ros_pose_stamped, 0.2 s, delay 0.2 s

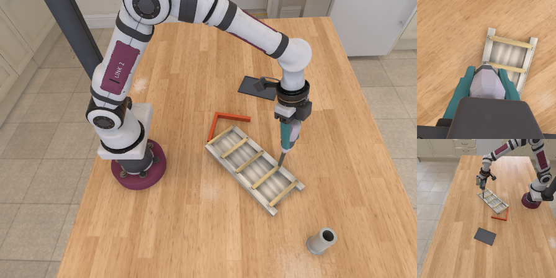R 452 -12 933, 15 -14 -98, -68 -74 0, 33. Camera 282 -392 1489, -7 57 -82, 100 3 -6
pose: {position: {x: 0.4516, y: -0.0124, z: 0.9331}, orientation: {x: 0.927, y: -0.360, z: 0.099, w: 0.039}}
gripper: {position: 0.0331}

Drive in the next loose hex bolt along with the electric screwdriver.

pose: {position: {x: 0.4499, y: -0.0116, z: 0.9317}, orientation: {x: 0.927, y: -0.360, z: 0.099, w: 0.039}}
gripper: {position: 0.0230}
